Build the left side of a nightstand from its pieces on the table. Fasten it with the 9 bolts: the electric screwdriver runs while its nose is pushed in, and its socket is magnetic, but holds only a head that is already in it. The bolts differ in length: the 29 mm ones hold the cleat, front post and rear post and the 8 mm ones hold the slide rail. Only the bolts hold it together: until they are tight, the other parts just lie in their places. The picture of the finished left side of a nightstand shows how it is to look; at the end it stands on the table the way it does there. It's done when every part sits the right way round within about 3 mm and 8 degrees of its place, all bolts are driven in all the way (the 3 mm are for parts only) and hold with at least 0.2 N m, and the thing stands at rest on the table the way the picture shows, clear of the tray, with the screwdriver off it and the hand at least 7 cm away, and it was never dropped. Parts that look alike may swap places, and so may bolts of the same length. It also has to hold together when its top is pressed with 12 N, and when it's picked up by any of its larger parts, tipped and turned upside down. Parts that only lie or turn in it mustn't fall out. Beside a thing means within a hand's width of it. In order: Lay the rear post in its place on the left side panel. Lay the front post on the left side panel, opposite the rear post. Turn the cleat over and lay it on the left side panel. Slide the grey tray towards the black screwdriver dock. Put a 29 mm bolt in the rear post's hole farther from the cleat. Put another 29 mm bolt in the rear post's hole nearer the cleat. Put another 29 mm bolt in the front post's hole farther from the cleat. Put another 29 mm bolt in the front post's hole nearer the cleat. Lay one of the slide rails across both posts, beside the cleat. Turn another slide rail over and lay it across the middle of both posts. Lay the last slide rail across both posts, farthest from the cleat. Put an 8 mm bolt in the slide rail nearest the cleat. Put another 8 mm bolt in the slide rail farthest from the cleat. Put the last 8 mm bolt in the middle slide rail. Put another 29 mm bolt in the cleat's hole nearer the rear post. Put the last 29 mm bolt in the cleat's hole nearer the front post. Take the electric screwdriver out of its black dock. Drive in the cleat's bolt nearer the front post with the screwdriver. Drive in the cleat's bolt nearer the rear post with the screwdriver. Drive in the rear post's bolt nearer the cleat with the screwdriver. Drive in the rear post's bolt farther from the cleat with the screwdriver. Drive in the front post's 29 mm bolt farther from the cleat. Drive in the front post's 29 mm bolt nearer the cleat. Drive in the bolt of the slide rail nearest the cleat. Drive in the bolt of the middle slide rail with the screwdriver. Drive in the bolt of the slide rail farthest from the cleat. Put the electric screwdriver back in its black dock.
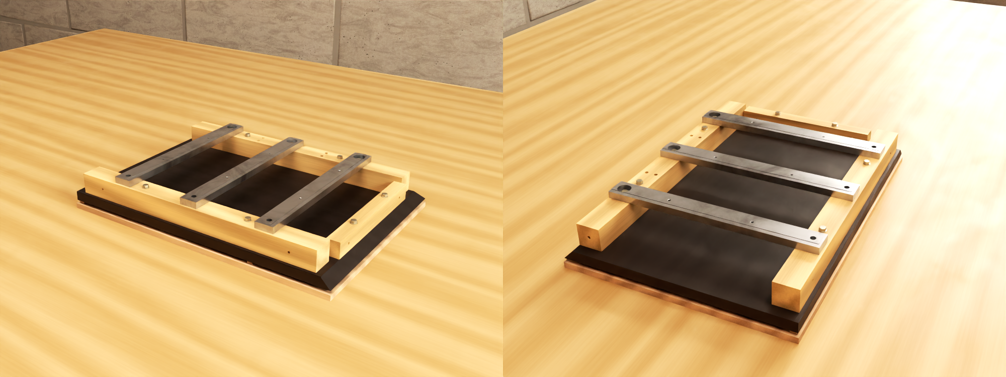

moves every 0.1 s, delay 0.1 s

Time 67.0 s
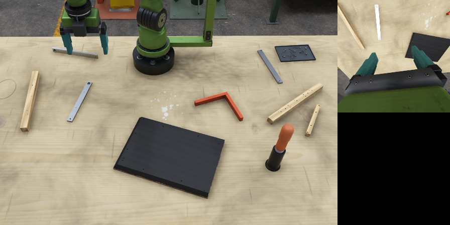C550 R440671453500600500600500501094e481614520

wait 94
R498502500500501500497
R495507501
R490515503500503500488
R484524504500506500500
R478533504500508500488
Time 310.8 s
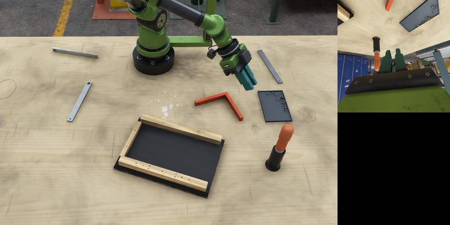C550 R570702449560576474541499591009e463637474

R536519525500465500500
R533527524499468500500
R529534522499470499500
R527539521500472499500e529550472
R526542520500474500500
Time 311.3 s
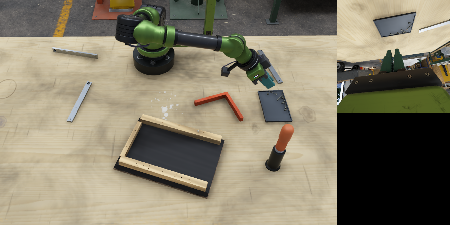C550 R587713460565576509487499599009e473657457

R525541518499476500500
R522536516499479499500
R517529513500483499500
R510520508500489500500
R505511504500494500500
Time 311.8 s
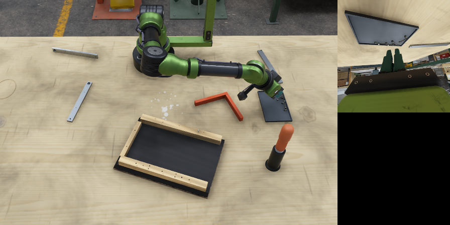C550 R599734470555575536446499584009e491680449

R502505502
R500501501e500504499
hold
hold
hold
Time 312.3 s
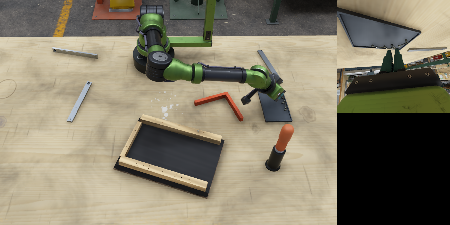C550 R600736471554575538444499583009e492682449

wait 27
R501501500500499500500
R503503502500495499500
R506505505501491498500
R509508508503488497500
R510511510504486496500
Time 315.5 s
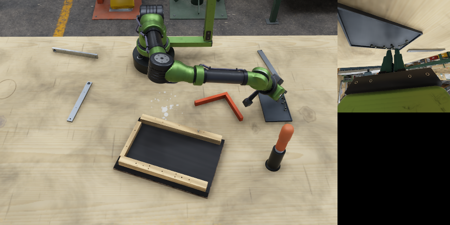C550 R601737472553574541438500579009e494684449

R506511507502490497500
R502508503501495499500
R501506500
R501504500500500500500
hold
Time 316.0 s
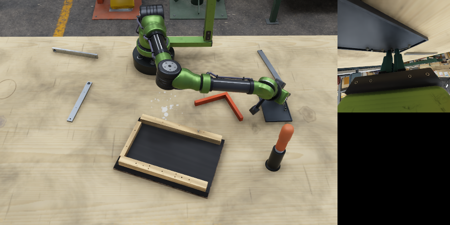C550 R604742475548571552427499569009e500691450

hold
R500502500500500500491
hold
hold
hold
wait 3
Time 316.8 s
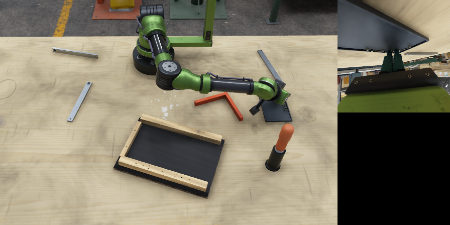C550 R604742475549570552427500569003e499691450

hold
hold
hold
hold
hold
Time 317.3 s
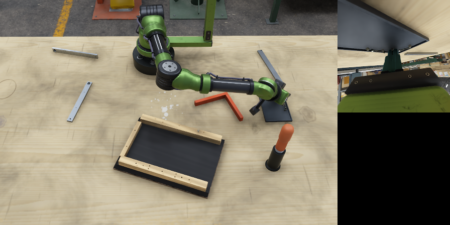C550 R604742475549570552427500569002e499691450

hold
hold
hold
hold
hold
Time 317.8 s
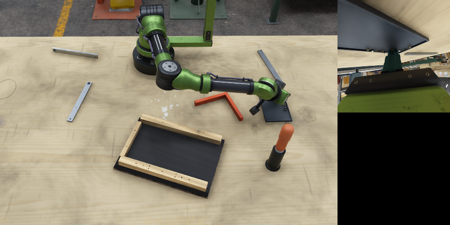C550 R604742475549570552427500569002e499691450

hold
hold
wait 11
R500501501
R499498501
R499492500500501501500
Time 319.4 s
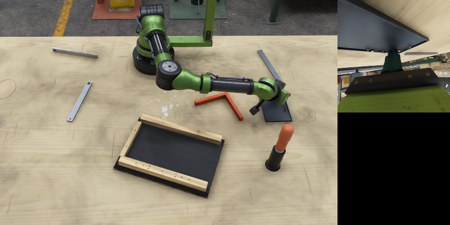C550 R604742475549570552427500569002e499691450

R498483498499502501500
R494477496498504502500
R486474490497509503500e482477499
R477474484495514506500
R468477479493520509500
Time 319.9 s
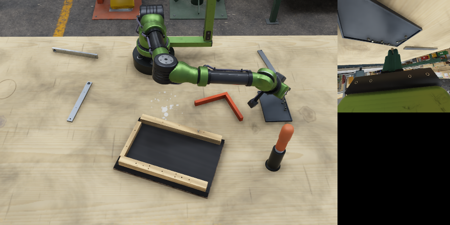C550 R601733473550573546432500574002e495683449

R461481476493524511500
R457484474494526513500e466452516
R454485473495527515500
R451487473496528516500
R449489473497530516500e480458526
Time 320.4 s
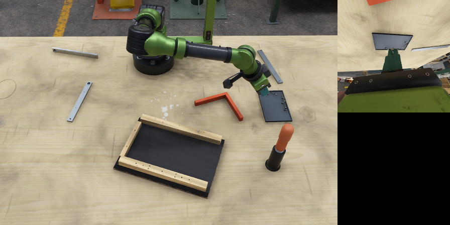C550 R578722458544589512475500597002e475653458

R450491475499531517500
R450494478501532518500
R448497480504533519500
R447499481506534518500e499483516
R449500482508533517500
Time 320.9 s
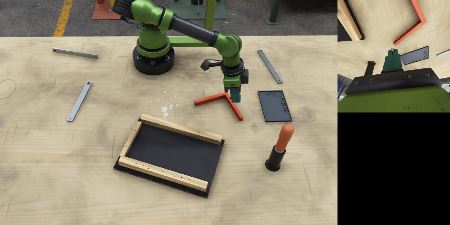C550 R551719446515599495533500594002e471638471

R452500483510533516500
R454500484512533515500
R455501484514534514500e501505495
R456502485515533512500
R458503487516533510500
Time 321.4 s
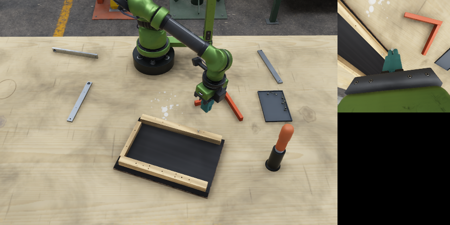C550 R525719437490598515582499557002e471638470

R460506489517533507500e490517488
R460509491517533505500
R460510493518533503500
R462509493518532501500
R466508493516528499500e477523492
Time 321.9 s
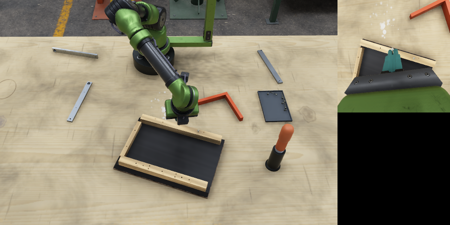C550 R504723432501587550600499499002e463648465

R472507494513523499500
R480505496509517499500
R489503498505510499500
R495501499502504499500
hold
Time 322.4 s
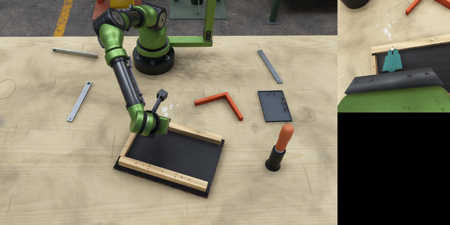C550 R493725430521576561594501467002e457655463

hold
hold
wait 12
R501502503
R502504506
R503507508
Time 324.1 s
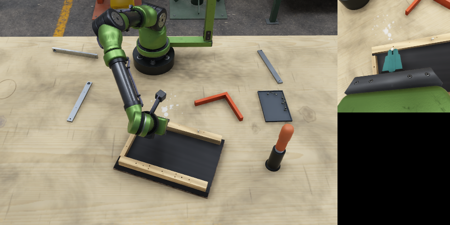C550 R493726430521576562594500467002e456654463

R503510510
R502510510
R501509508
R501507505
R501505503
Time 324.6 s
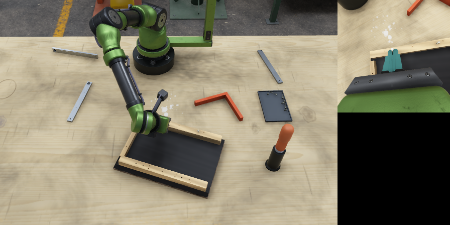C550 R494730435521576561594500467002e454654464

R501504502
R501503501
R500503500
R500502499
hold
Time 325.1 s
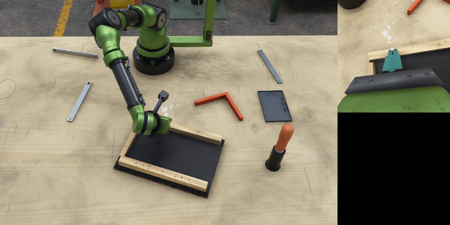C550 R494732436522576562594500467002e454655464

hold
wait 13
R499500500
hold
R499499499
R500500499
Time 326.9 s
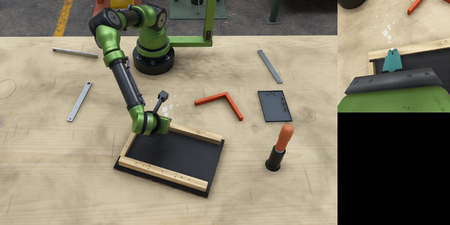C550 R494732436521576562594500467002e454655464

R500502500
hold
R500502500
hold
hold
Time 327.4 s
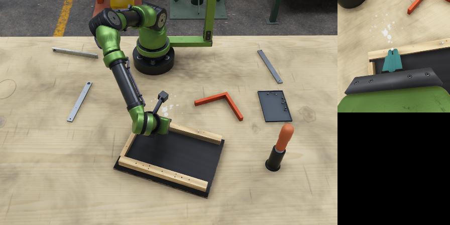C550 R494733435521576562594500467002e454655464

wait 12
R500501500
R500502500
R500503500500500500514
R500502500500500500510
hold
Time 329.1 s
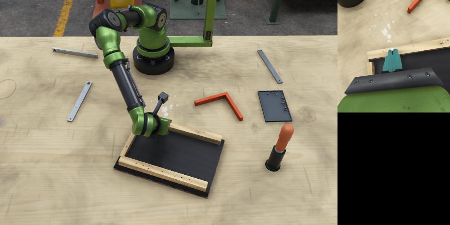C550 R494734435521576562594500467002e454655464

hold
hold
hold
hold
hold
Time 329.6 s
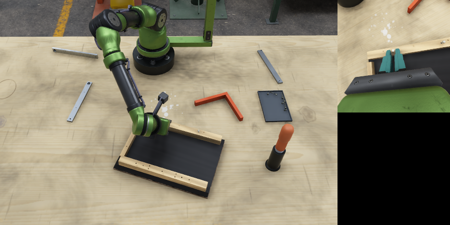C550 R494734435521576562594500467012e454655464

hold
hold
hold
hold
hold
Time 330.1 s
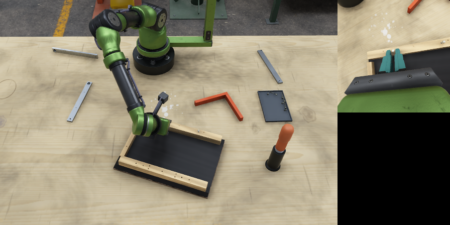C550 R494734435521576562594500467012e454655464

hold
hold
hold
hold
hold
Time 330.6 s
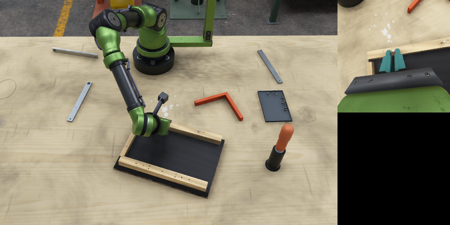C550 R494734435521576562594500467012e454655464

hold
hold
hold
hold
hold
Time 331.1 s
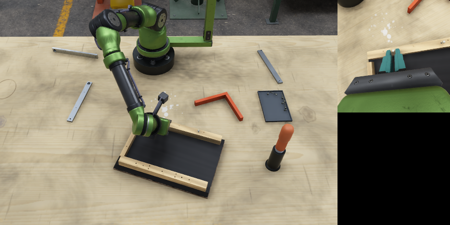C550 R494734435521576562594500467012e454655464

hold
hold
hold
hold
hold
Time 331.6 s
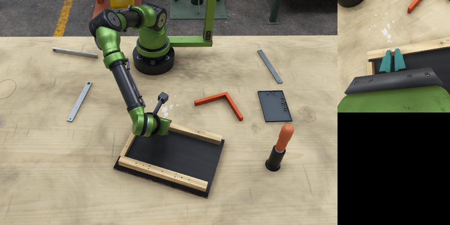C550 R494734435521576562594500467012e454655464

hold
hold
hold
hold
hold
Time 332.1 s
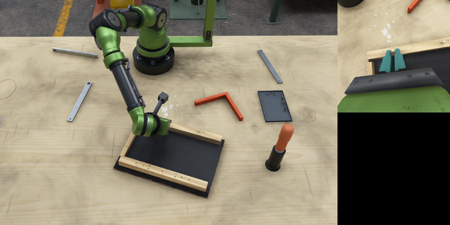C550 R494734435521576562594500467012e454655464

hold
hold
hold
hold
hold
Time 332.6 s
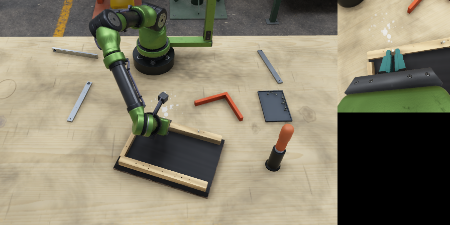C550 R494734435521576562594500467012e454655464

hold
hold
hold
hold
hold
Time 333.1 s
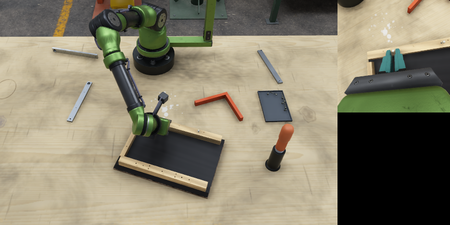C550 R494734435521576562594500467012e454655464

hold
hold
hold
hold
hold
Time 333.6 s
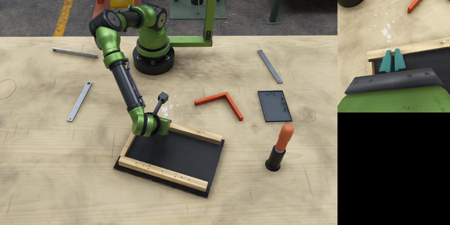C550 R494734435521576562594500467012e454655464

hold
hold
hold
hold
hold
